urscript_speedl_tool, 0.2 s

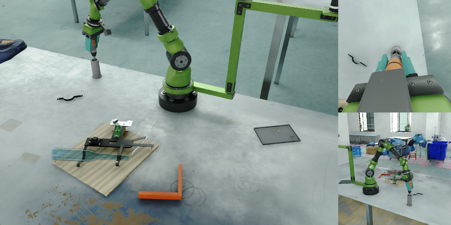R -364 626 1358, -27 95 15, 48 0 88, 35. Camera 787, 0 60 80, 100 0 0

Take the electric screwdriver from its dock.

speedl(in_tool([0.048, -0.002, -0.157, 0.00, 0.00, 0.00]), a=5)
rq_move(187)
